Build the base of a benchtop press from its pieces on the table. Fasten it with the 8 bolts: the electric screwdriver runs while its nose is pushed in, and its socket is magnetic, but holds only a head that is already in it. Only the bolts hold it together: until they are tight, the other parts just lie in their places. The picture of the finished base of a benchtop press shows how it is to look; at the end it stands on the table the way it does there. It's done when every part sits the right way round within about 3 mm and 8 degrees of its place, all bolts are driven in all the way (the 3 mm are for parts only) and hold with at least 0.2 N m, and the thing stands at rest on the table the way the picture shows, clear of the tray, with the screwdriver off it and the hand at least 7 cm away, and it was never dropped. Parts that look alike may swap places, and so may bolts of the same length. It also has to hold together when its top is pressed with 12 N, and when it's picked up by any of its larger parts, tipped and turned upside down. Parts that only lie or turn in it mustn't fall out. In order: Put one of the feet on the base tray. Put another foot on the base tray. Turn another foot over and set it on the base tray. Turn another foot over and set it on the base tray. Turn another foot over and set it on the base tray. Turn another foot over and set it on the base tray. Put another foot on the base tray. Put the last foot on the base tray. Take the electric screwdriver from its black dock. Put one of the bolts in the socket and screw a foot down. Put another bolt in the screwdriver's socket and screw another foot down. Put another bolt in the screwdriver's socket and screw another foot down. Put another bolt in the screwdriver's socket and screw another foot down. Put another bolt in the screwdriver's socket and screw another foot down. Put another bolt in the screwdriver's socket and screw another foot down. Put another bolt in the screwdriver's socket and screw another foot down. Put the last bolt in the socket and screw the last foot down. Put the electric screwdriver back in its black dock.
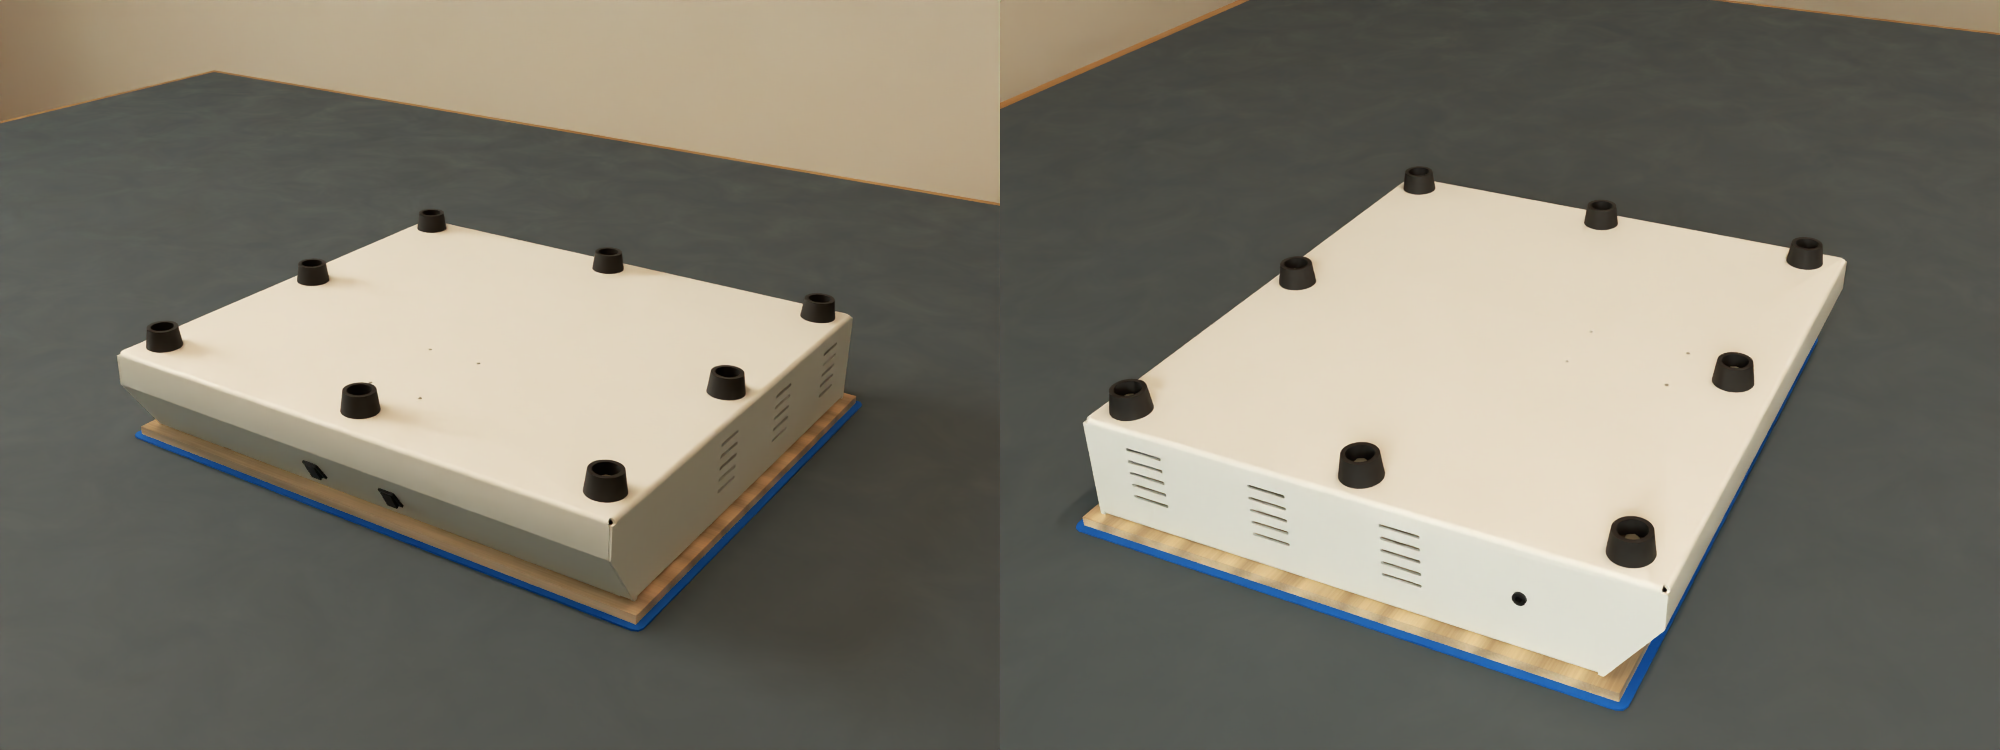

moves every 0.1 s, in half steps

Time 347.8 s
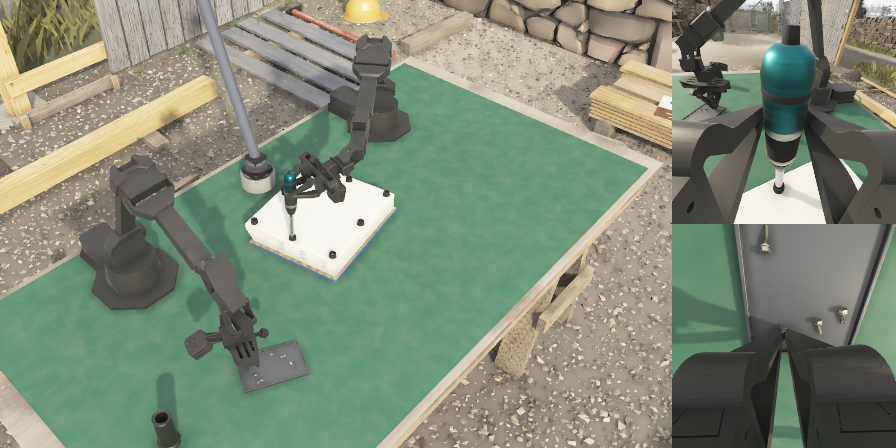C542 R447818478504600498537497407002 L468766566418522447445499583031

L504452506494500504500
L504452506490500501500
L504452506488502501500
hold
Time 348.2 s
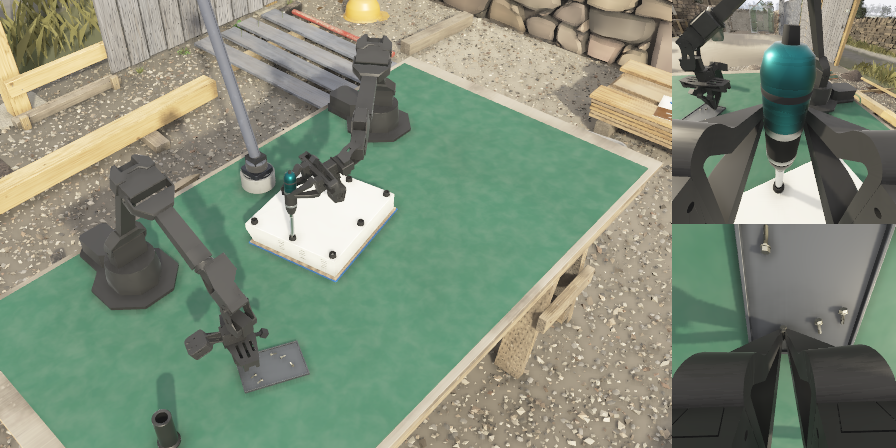C542 R447818478504600498537497407002 L468766566418522447445499584031

L504452506492500502500
L504452504494498504500
L506452504496498506500
L500458502
L492468500496500504500
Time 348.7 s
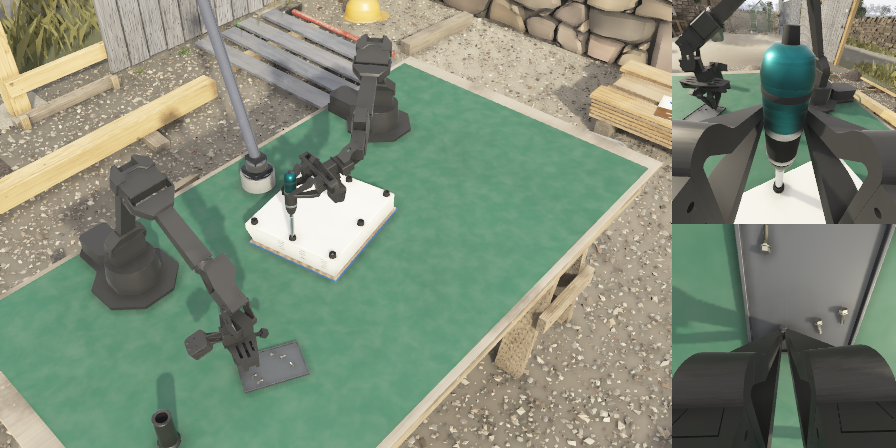C542 R447818478504600498537497407002 L469766566418522447445499584031

L488472497
hold
L488474497
L488474499496502502500
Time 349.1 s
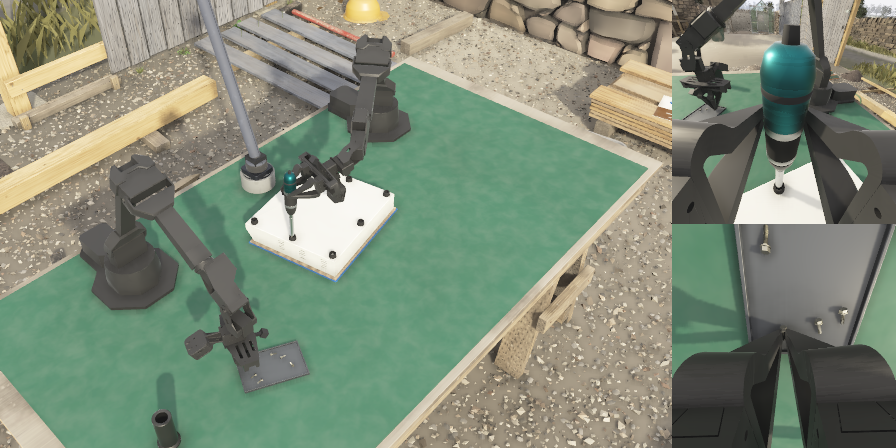C542 R447818478504600498537497407002 L468766566418522446445499583031

hold
hold
hold
hold
hold
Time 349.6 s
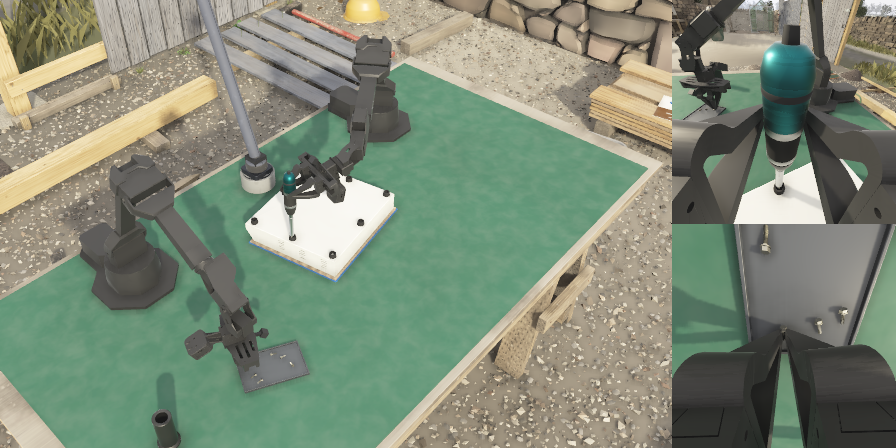C542 R447818478504600498536497407002 L468766566418522447445499584031

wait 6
L492468504
L494458508492502504500
L493450512490502503500
L493450512488502501500
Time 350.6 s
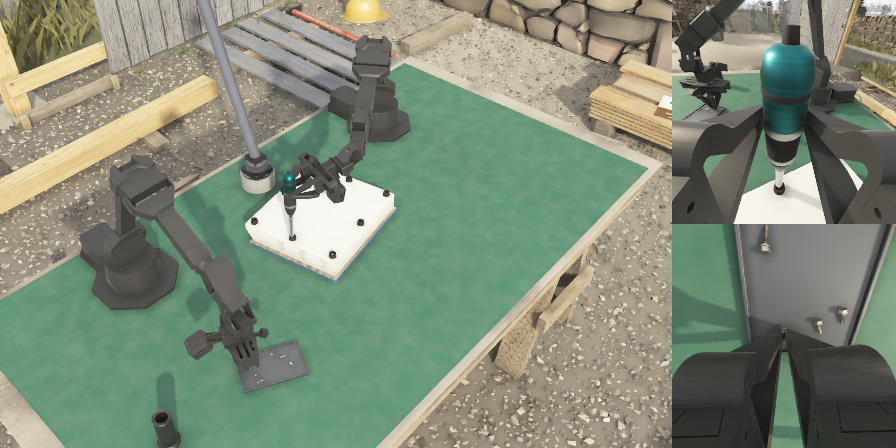C542 R447818478504600498536497407002 L468766566418522447445500584031

L497450512
L502450508492500504500
L508450506494498506500
L508450504496498506500
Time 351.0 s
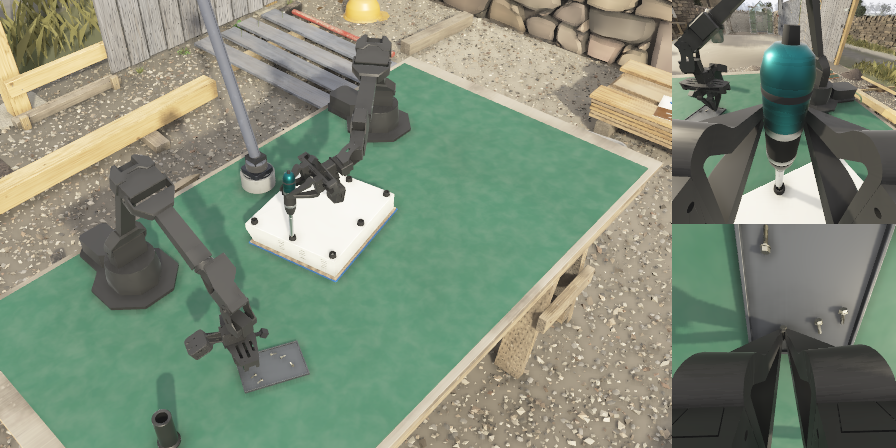C542 R447818478504600498536497407002 L468766566418522447445500584031

L506450504496498506500
L506450506
L506450506492500504500
L504450506490500501500
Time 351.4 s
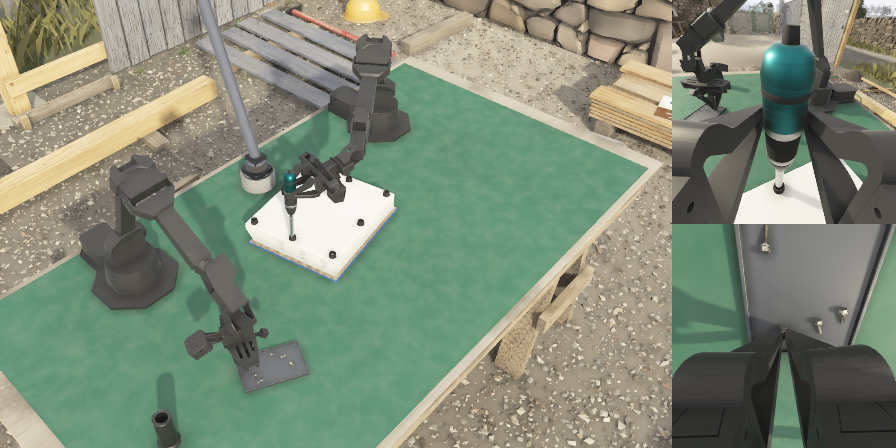C542 R447818478504600498536497407002 L468766566418522446445499583031

L504450506
hold
L504450506492500504500
L506450506494498506500
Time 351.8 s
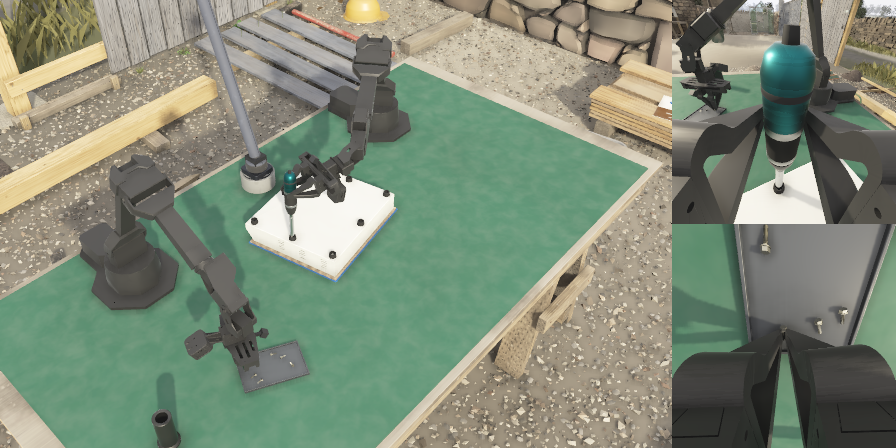C542 R447818478504600498536497407002 L468766566418521446445500584031

L506450506496498506500
L506450506494500504500
L504450506492500502500
L504450506488502499500
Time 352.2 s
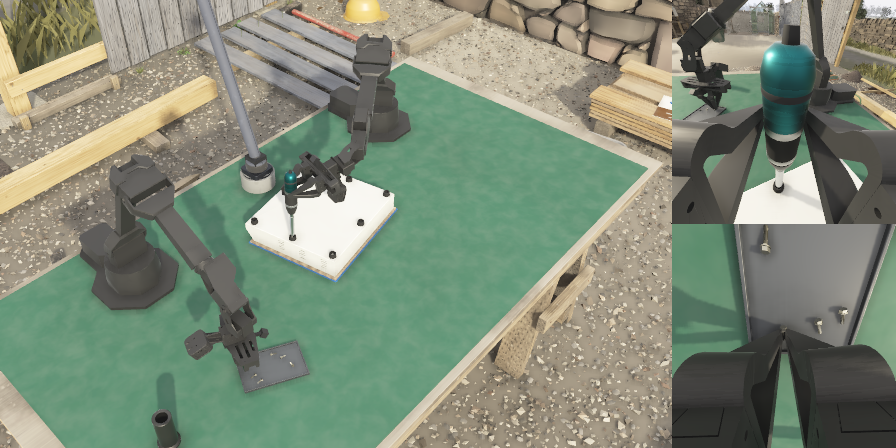C542 R447818478504600498536497407002 L469766566418521446445499583031

hold
L504450504490500501500
L506450504492498504500
L506450504494498504500
L502454502
L494462500494500502500
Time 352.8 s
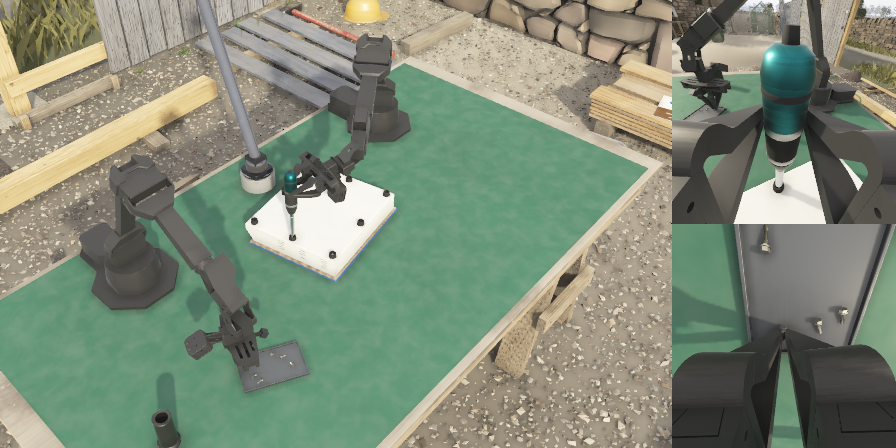C542 R447818478504600498536497407002 L469766566418521446445499583031

L488470497
L486472497494502502500
hold
L490472497496502504500
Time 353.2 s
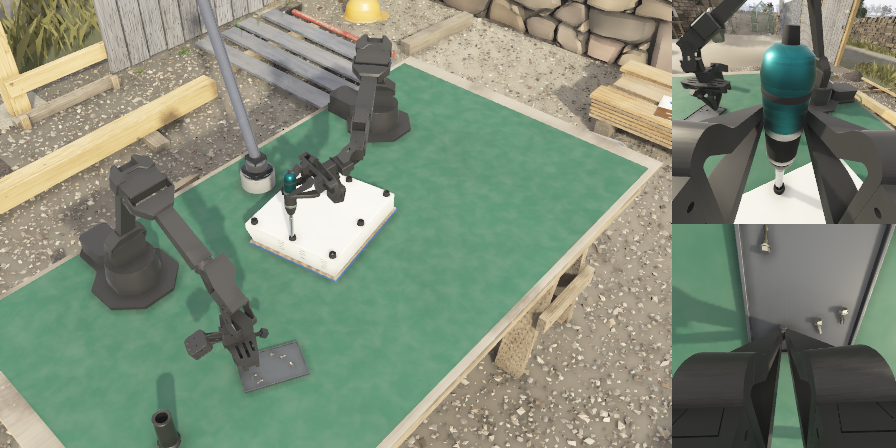C542 R447818478504600498536497407002 L468766566418521446445500583031

hold
hold
hold
hold
L492470502
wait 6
L492466502
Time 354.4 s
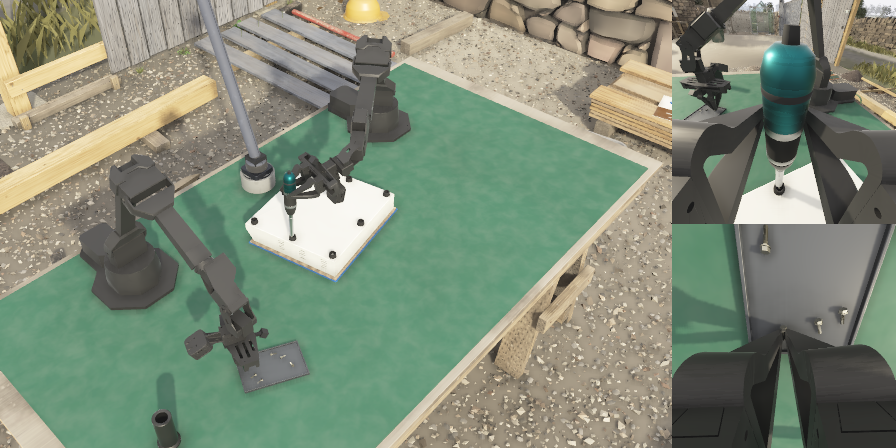C542 R447818478504600498536497407002 L468766566418521446445500584031

L498450502492500504500
L502430502
L506416502490500503500
L508402500
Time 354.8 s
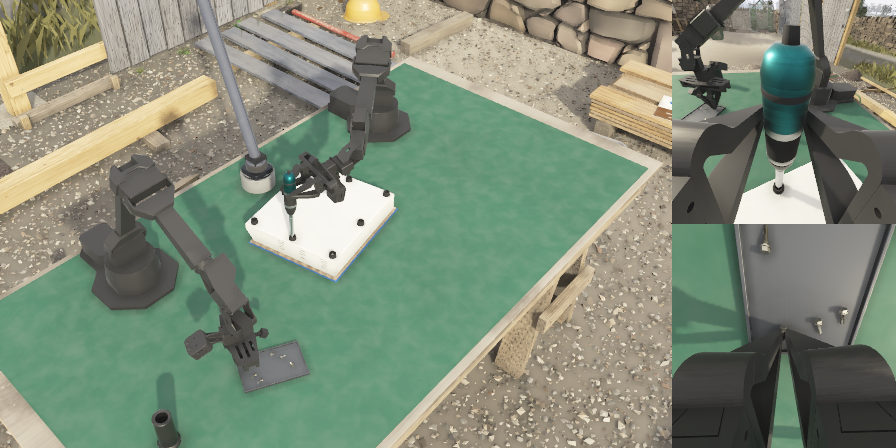C542 R447818478504600498536497407002 L468765566418523447445498584031

L510392499
L512388497488498503500
L512410495490498503500
L508434494492498504500
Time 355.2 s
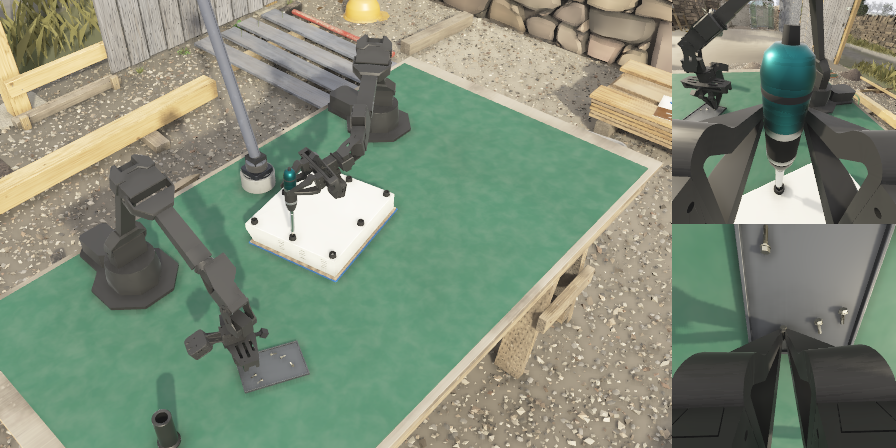C542 R447818478504600498536497407002 L469762565419524447445497583031

L500454500492500504500
L494468504494500504500
L492472504
L492476506
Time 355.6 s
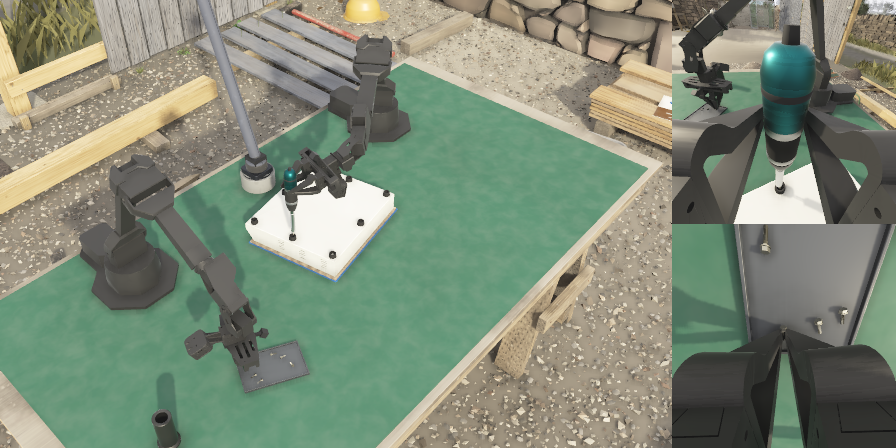C542 R447818478504600498536497407002 L469762565419524447445498583031

hold
hold
hold
hold
hold
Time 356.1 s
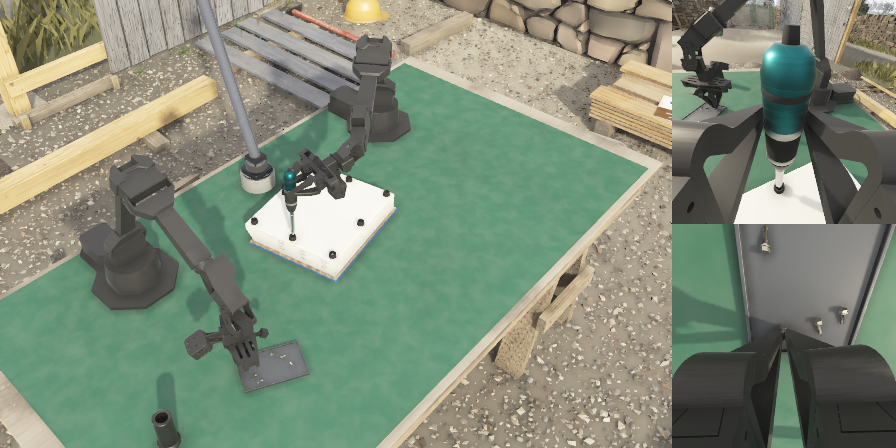C542 R447817478504600498536497407002 L469763565419524447445497583031

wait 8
R498496496500500500500
L492472504
L492480504
L492484506
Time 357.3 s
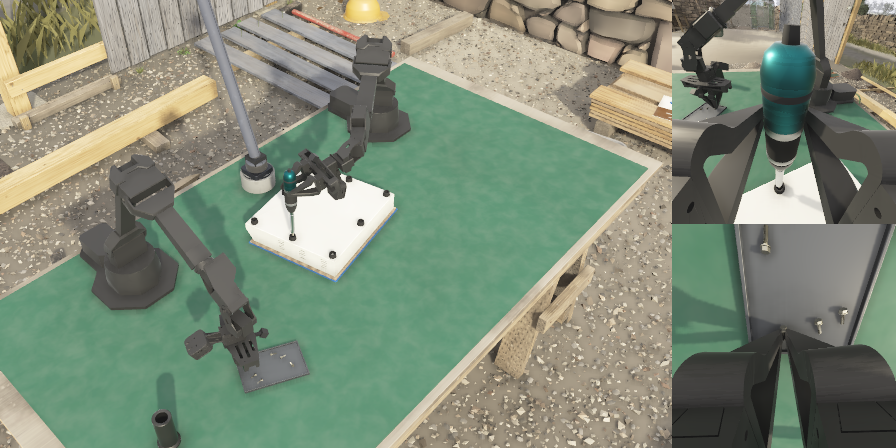C542 R447817478504600498537497407002 L469764565419524447445498583031

L492486506
L492484504
L492480502
L492478502494502502500
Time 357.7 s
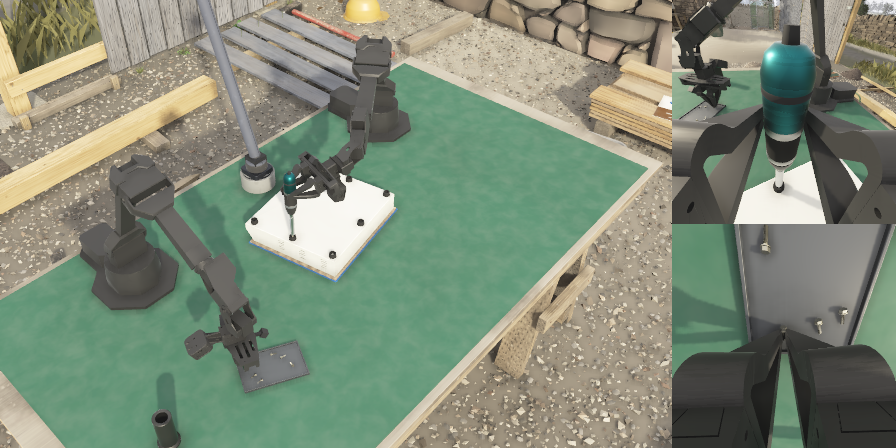C542 R447817478504600498537497407002 L468766565419524447445498583031

hold
L492474504
L492476504498500504500
L492476504496500504500
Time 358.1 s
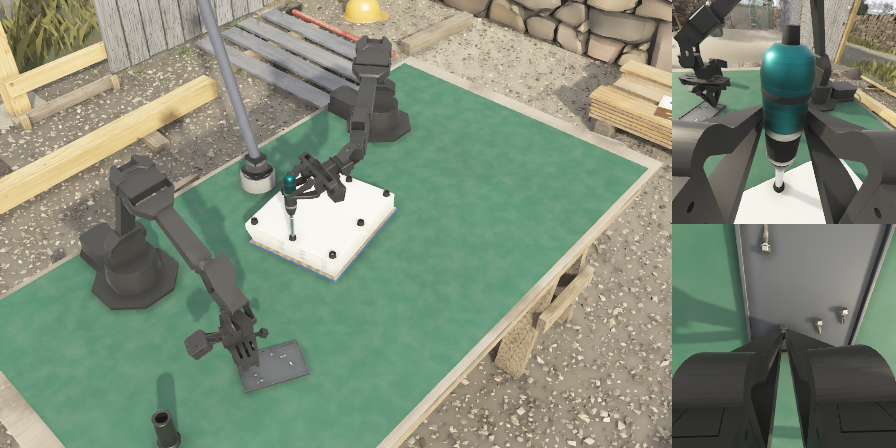C542 R447817478504600498537497407002 L468766565419524447445498583031

L492478502
L492478502
hold
L494476502494502502500
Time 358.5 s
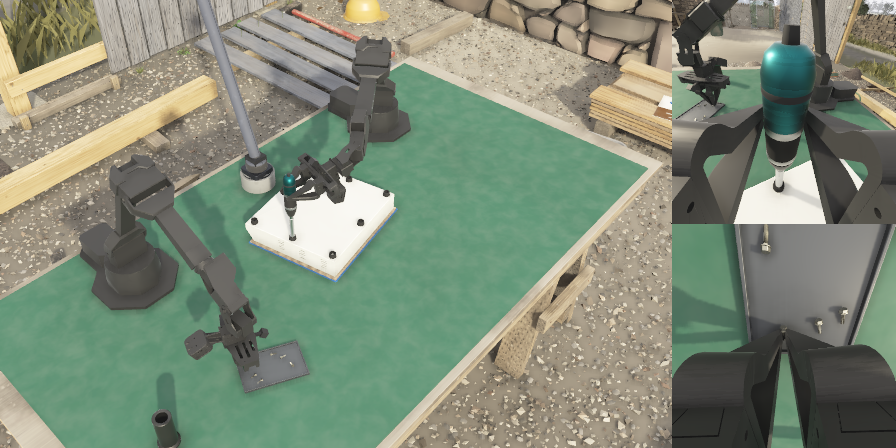C542 R447817478504600498537497407002 L468767565419524447445497583031

L494476504492502502500
L494476504494502504500
L494474502498500506500
L494474502498500504500
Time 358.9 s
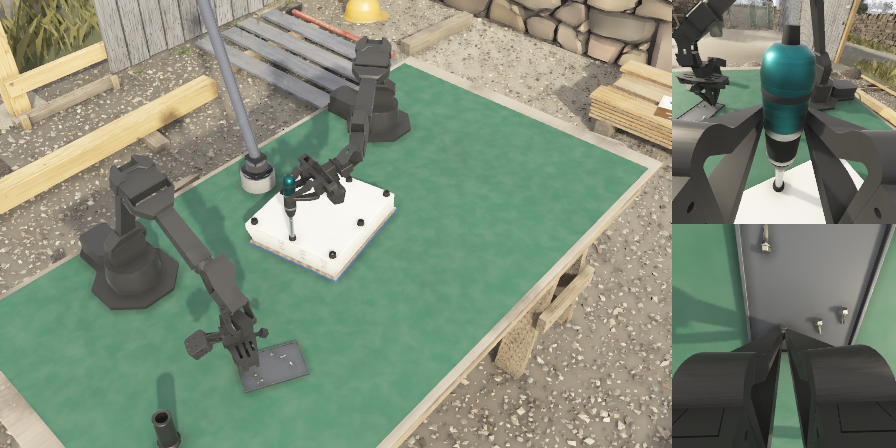C542 R447817478504600498537497407002 L468767565419524447445498584031

L496474502496500504500
hold
hold
hold
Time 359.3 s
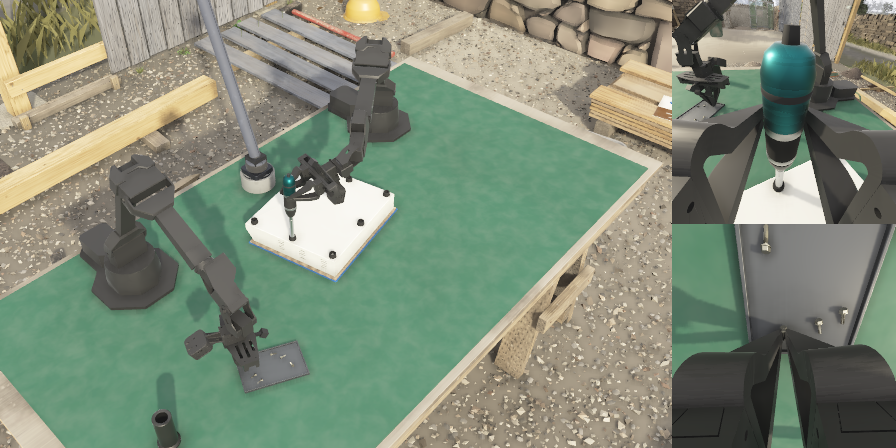C542 R447817478504600498537497407002 L468767565419524447445498584031

hold
hold
hold
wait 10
L494474502
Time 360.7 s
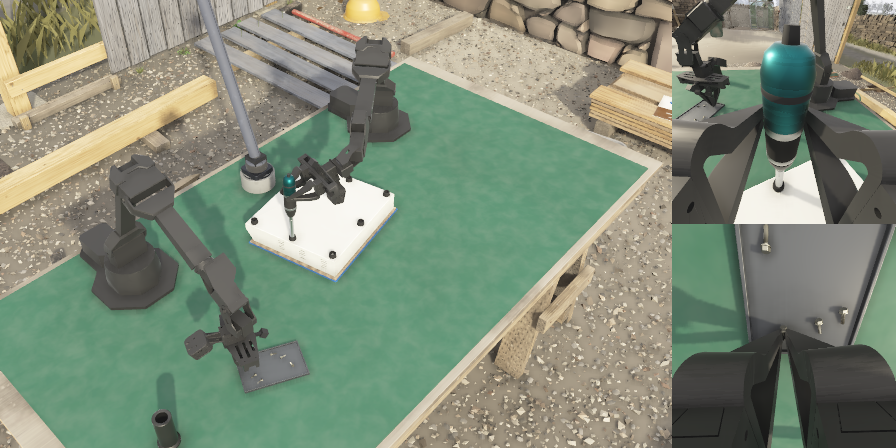C542 R447817478504600498537497407002 L468767565419524447445498584031

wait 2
R500494496
R502480492498502498500 L494482502
R509464490496502494500 L494490502498500502500
R512444495501500490500 L494506502500502500500
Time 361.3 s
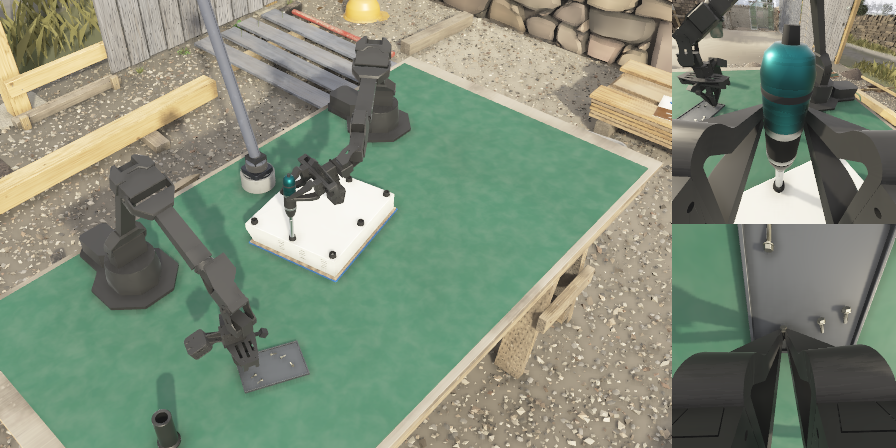C542 R447817479503600499536498407002 L468767565419523447445498583031

R518426501507500484500 L496524502502502498500
R525406521519496475500 L496528502
R532396544532494466500
R538392572543490454500 L496522504502500496500
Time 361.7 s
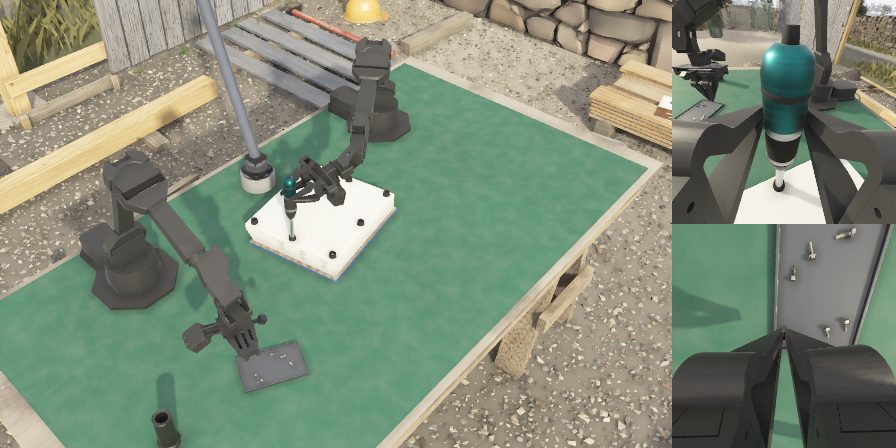C542 R449808485513598514540508409002 L468768565418523447445498584031

R545394595549486445500
R550396609550486437500
R549400619550486433500
R553402623544488428500
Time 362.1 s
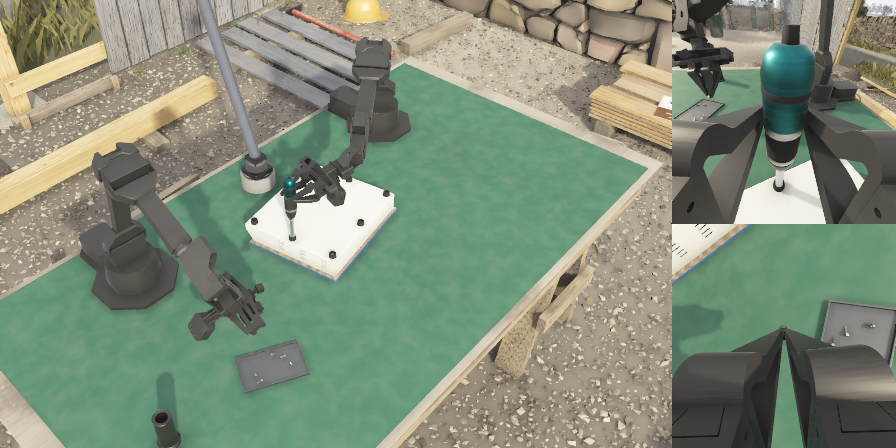C542 R457795502539582542553518417002 L468768565419523447445497583031

R555402627540490426500
R555406627538492426500
R555406629536494426500 L494522506
R553408629534494430500
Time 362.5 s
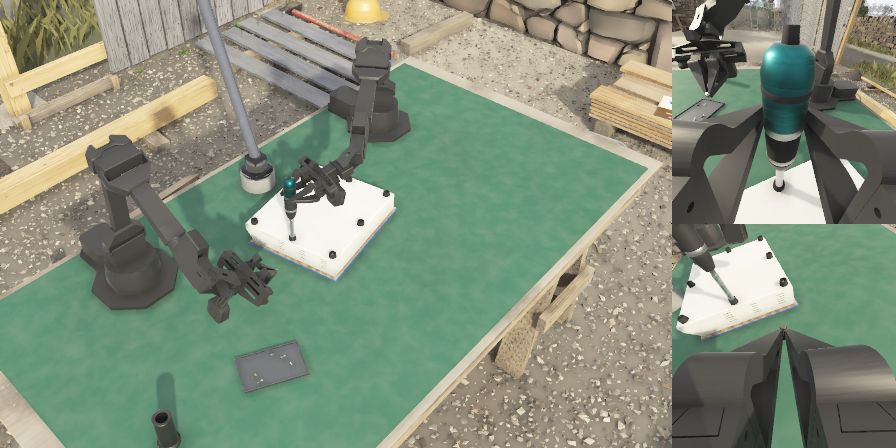C542 R465783521562551559563512423002 L468769565419523447445497583031

R549412625534496432500
R546422613532498440500
R538438598531500450500
R530450574524500461500 L494522506
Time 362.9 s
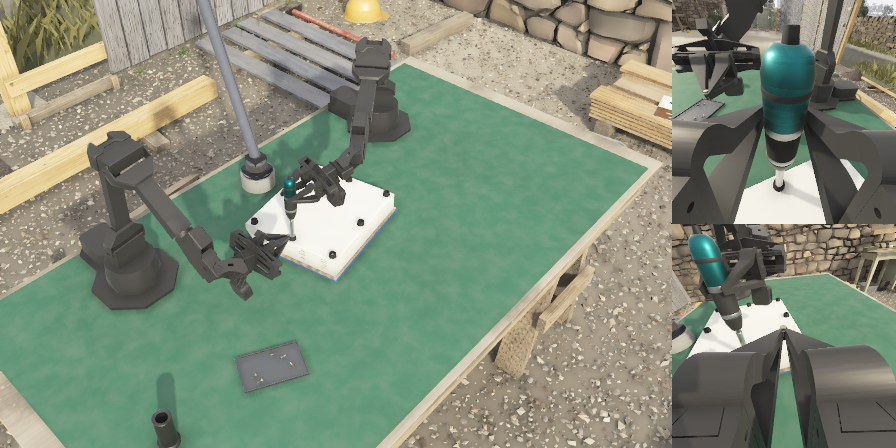C542 R472774539572520566567505426002 L468769565419523447445497583031

R519464549518500473500
R510476527
R505484512
hold
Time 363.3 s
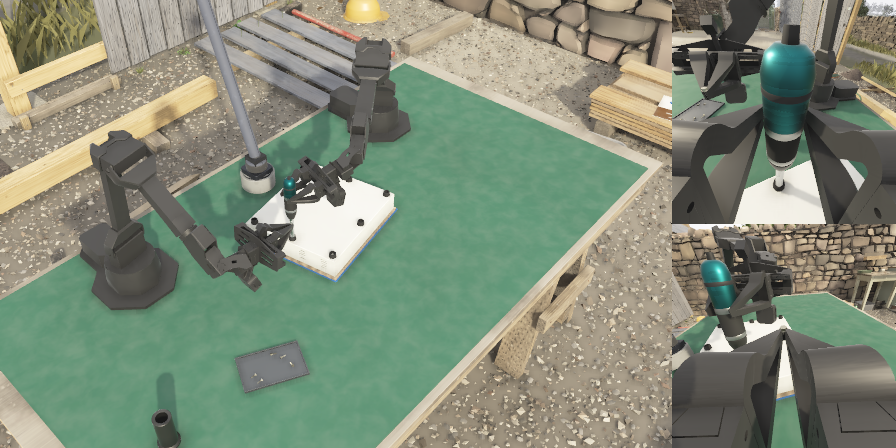C542 R474771543574511567567504426002 L468769565419523447445497583031

L494522506
hold
hold
hold
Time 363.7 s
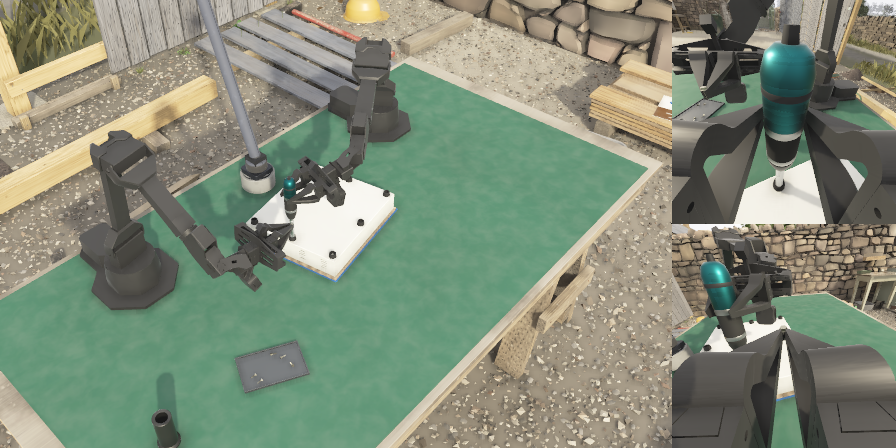C542 R474771543574510567567504426002 L468769565419523447445498583031

L494522506
hold
hold
hold
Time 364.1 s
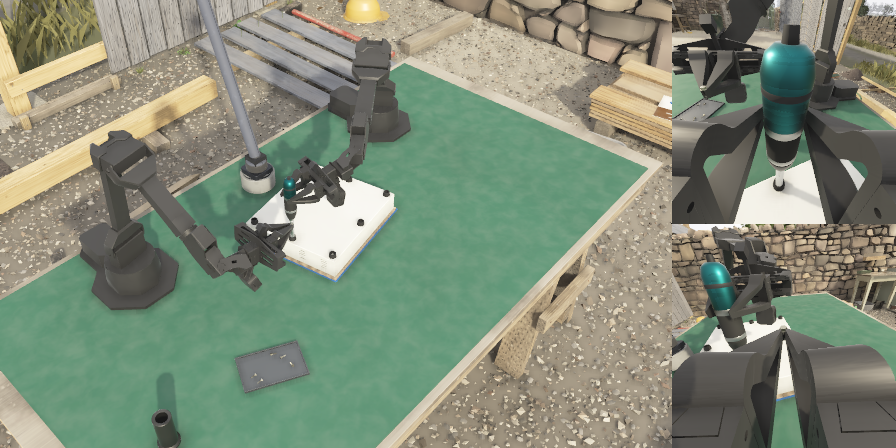C542 R474771543574510567567504426002 L468769565419523447445498583031

L494522506
hold
hold
hold
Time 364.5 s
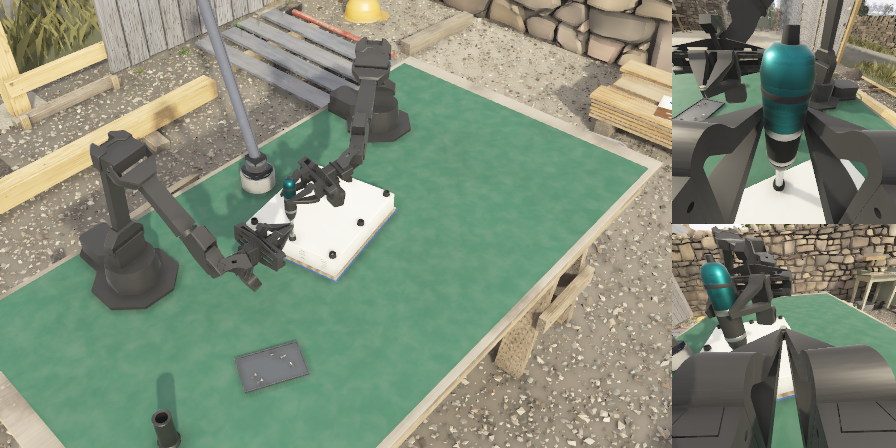C542 R474771543574510567567504426002 L468769565419523447445498583031

hold
hold
hold
hold
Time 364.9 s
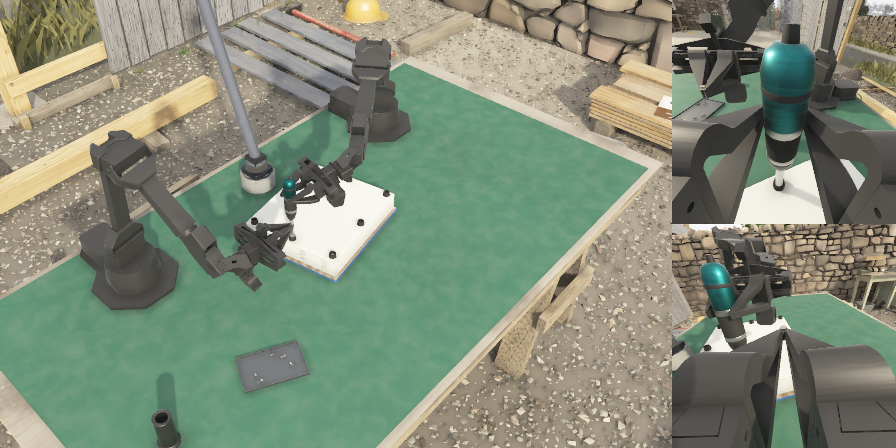C542 R474771543574510567567504426002 L468769565419523446444498583031

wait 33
L496510506500502498500
L496498506
R504488502 L496478504496502500500
R506486500498500494500 L494456504494502502500
R506486498 L494436502490500503500
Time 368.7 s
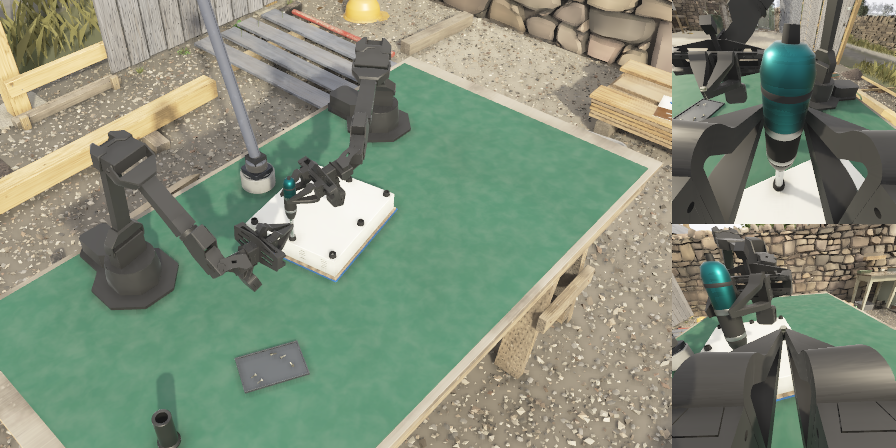C542 R474771543574510567567504426002 L468769565419523447445498583031

R506484494498502494500 L496418502488500505500
R506486492 L494404502484500507500
R506486492500502496500 L494386504481500509500
L500368504479500511500
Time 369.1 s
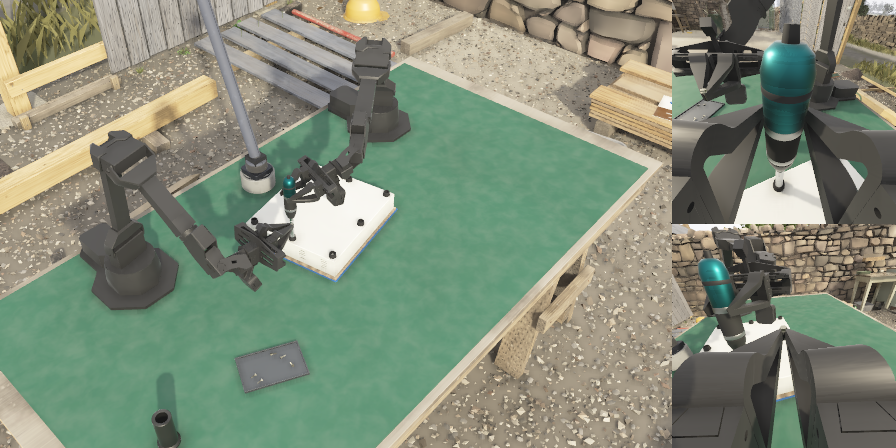C542 R474771543574510567567504426002 L468768565419524447445498583031

L504350506477498511500
R506482504498502494500 L505338512
R507474520496500492500 L509344519479500509500
R513466545495500490500 L516360531484500505500
